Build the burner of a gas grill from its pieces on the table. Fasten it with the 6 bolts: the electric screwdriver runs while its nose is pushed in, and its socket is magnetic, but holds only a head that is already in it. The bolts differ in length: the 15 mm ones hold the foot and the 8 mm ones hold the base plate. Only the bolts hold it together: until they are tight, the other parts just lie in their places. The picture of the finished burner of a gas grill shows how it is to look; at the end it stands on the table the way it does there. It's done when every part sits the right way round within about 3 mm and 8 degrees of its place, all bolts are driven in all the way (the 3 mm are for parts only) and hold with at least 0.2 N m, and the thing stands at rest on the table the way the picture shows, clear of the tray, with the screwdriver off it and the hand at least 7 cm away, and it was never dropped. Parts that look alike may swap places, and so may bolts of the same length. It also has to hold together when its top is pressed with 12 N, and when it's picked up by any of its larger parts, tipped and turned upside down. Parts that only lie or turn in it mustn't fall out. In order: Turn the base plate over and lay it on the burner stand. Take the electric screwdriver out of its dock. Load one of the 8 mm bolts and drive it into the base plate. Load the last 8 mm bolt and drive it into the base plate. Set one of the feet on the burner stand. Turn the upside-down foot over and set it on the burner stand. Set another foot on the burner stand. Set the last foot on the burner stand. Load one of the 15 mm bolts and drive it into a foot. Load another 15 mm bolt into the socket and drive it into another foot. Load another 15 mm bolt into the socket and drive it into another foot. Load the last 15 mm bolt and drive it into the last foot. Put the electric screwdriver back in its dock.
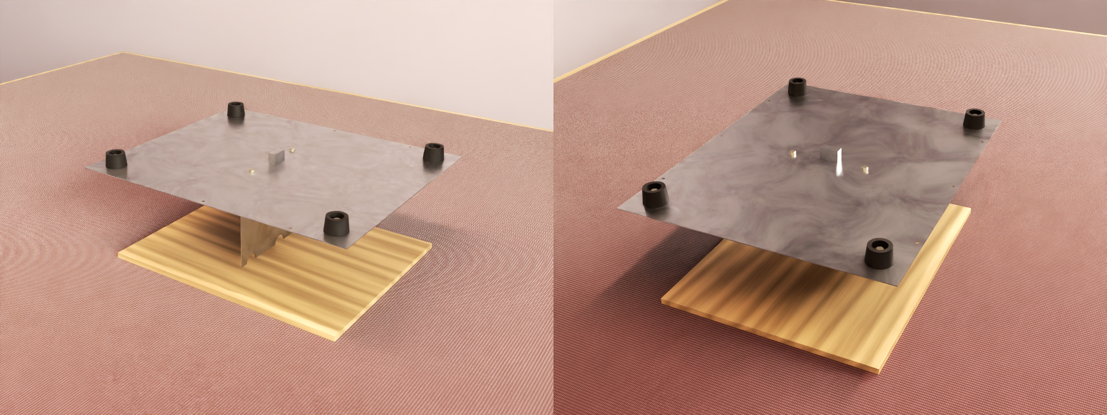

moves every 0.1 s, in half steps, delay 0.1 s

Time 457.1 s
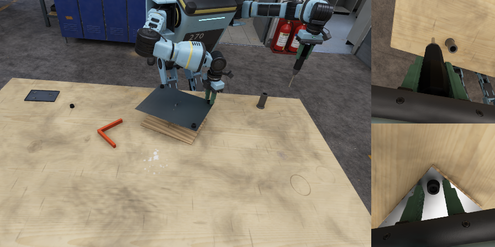C541 R549678503500600500551500414031e473608501 L656626533500600501401500490033e660592607

R478470476
R466474461
R455480447
R445486435
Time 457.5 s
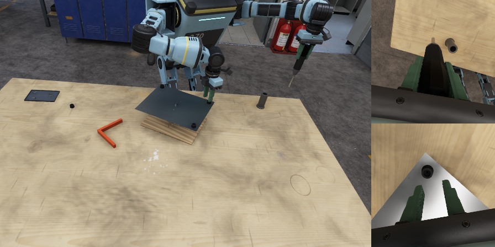C541 R544672498500600500551500414031e468606501 L656626533500600501401500490033e660593607

R440488431
R438488427
R442488432e463492511
R450490442
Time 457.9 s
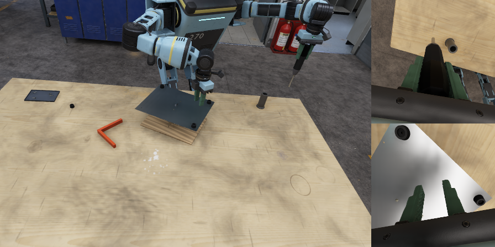C541 R530669481500600500551500414031e456606504 L656626533500600501401500490033e660592607

R463492457
R476496471
R486496482
hold
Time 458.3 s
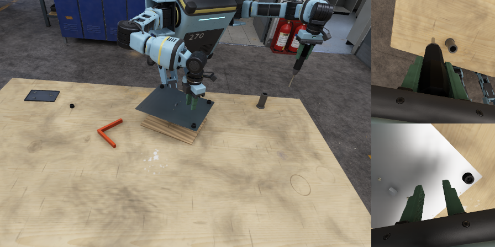C541 R523668472500600501551500414031e453605505 L656626533500600501401500490033e660592607

hold
hold
hold
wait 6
B500498494
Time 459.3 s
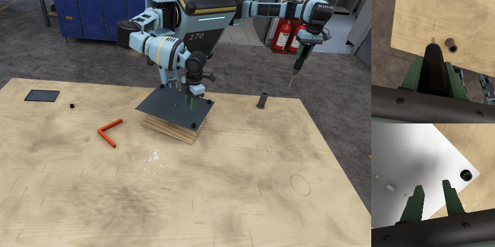C541 R523668472500600500551500414031e453605505 L656626533500600501401500490033e659592607

B501494484
B502489472
R495502497 B503485461
B503482451
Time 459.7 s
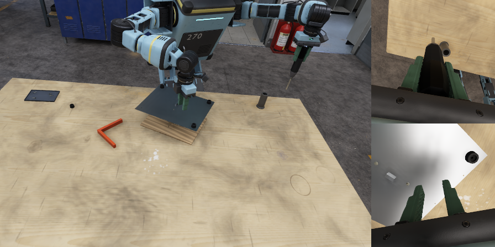C541 R512667471500600500546500411031e446605507 L648626524500600501400500496033e657592600

B503479442
B503476435
B503473428
B504471424
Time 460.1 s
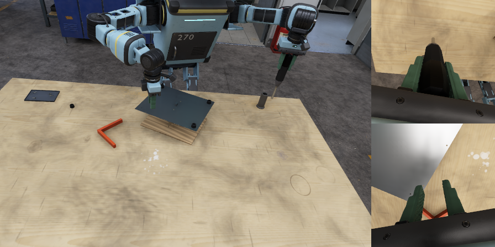C541 R476667470500600500529500404031e420605517 L620626498500600501401500514033e643592573

B504471422
B504471422
B503471423
B503472425
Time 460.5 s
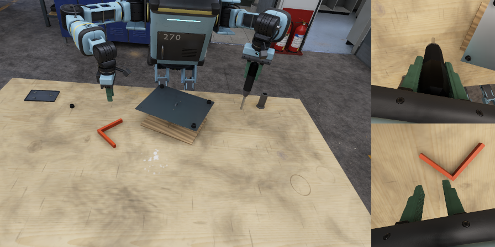C541 R424668481500600500503500400031e379605544 L570626470500600501408500539033e609592533

B503474430
B504476436
B503479444
B503483453
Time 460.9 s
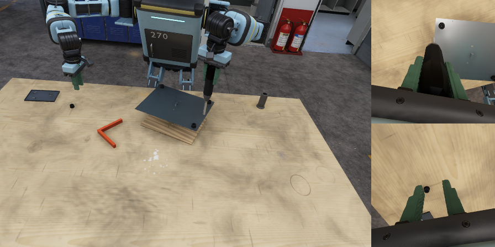C541 R392668496500600500485500401031e361605563 L534626460501600501416500555033e586592517

B502487463
B502491474
B501495486
hold
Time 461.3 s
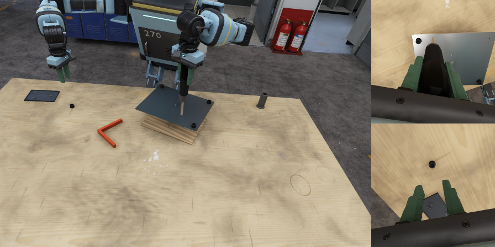C541 R375668507501600500476500403031e349605578 L512626456501600501422500563033e568592507

hold
hold
hold
hold
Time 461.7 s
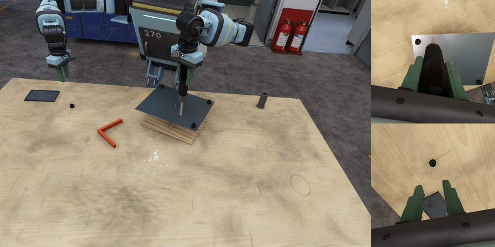C541 R375667507500600500475500403031e349605579 L513626456500600501422500563033e567592506

hold
hold
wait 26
R500500500500500500503
R500508500500502500500
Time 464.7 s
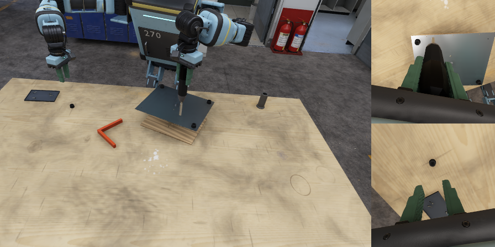C541 R375668507500600500475500403031e349605579 L512626456501600501422500563033e567592506

R500518500500504500500
R499536502500508500500
R499552502500512500500
R501570503500516500500
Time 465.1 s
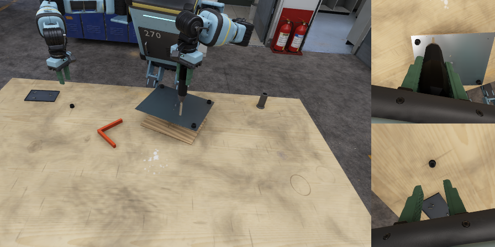C541 R375672507500600500472500404034e349607579 L512626456501600501422500563033e567592506

R501580503500520500500
R501586503500520500500
R502586501498518499500
R500578500498514499500e508526488
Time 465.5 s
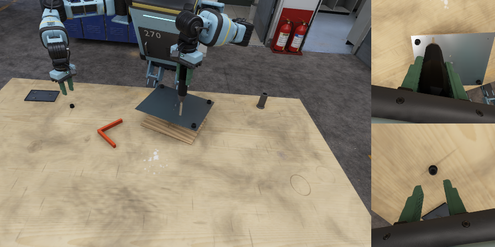C541 R375688507500600501459501409034e350614577 L512626456501600501422500563033e567592506

R499566502500512500500
R500550500
R501538503
R500522500
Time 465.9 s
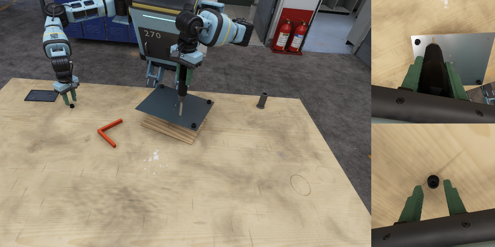C541 R375703507501600501452501412034e352619575 L512626456501600501422500563033e567593506

R500512500
hold
hold
hold
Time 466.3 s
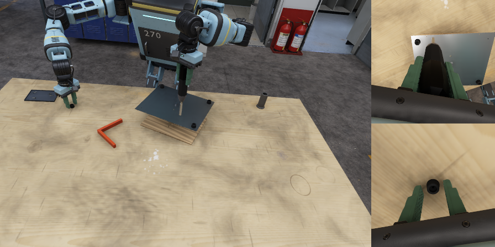C541 R375706507500600500452501412034e352621574 L512626456501600501422500563033e567593506

hold
hold
R500500500500502500500
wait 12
R499504502
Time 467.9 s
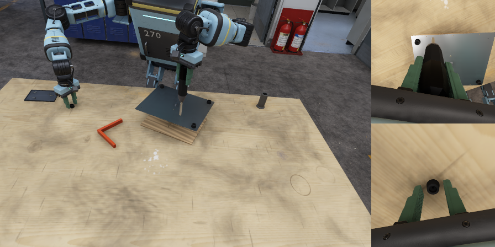C541 R375706507500600500451501413034e352621574 L512626456501600501422500563033e567593506

R499508502
R500508500
R500506500
hold
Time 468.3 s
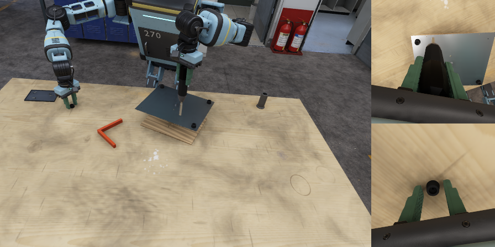C541 R375708507500600500451501413034e352622574 L512626456501600501422500563033e567593506

R499502502
R500502500499500502466
hold
hold
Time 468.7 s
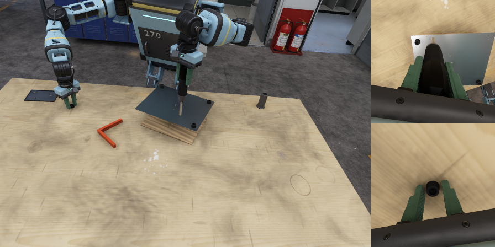C541 R375708507500600500451500413022e352622574 L512626456501600501422500563033e567593506

hold
R499498502
R499494502
R502488501
R511480496
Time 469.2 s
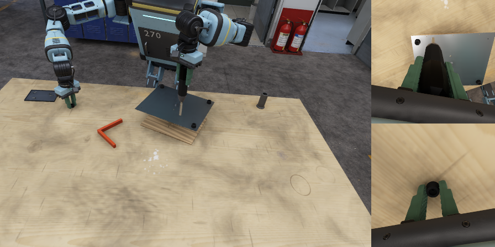C541 R375708508500600500451500413021e352622574 L512626456501600501422500563033e567593506

R523474494
R541470489
R558466486
R574468480
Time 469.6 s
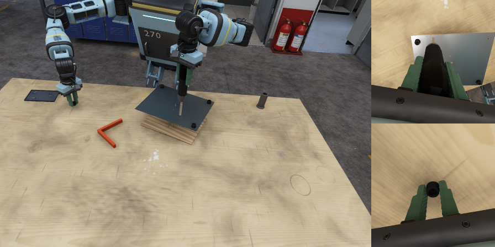C541 R382702506500600500451500413021e354619571 L512626456501600501422500563033e567593506

R587470478
R590472475e534488452
R590472475
R589470477
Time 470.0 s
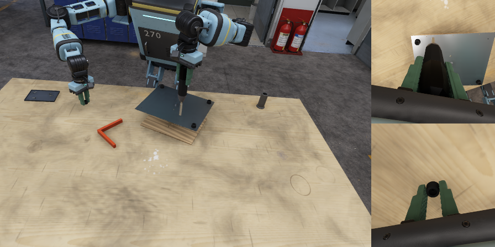C541 R400695501499600500451500413021e361617561 L512626456501600501422500563033e567592506

R592468476
R590468475499500497500
R589470477
R589470477e559484453
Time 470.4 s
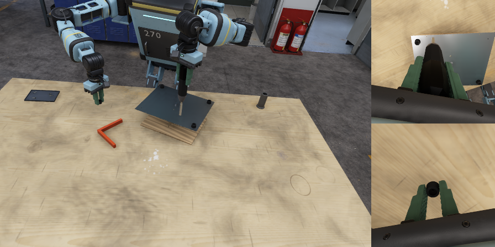C541 R417689496500600500451500413021e369616553 L512626456501600501422500563033e567592506

R590470475
R591470473
R590474475
R590470475
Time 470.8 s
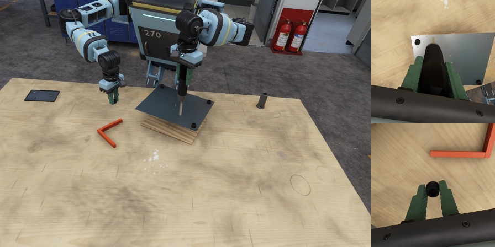C541 R437683491500600500451500413021e382614544 L512626456501600501422500563033e567592506

R587470476
R585474477
R579478479
R567490481
